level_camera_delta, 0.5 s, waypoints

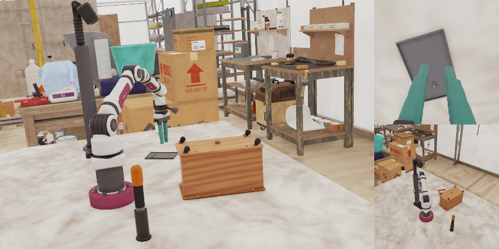R -153 522 1957, 1 100 -1, -57 0 -82, 22. Camera 608, -2 22 97, 100 8 0

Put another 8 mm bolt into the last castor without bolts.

R444555537500477500500
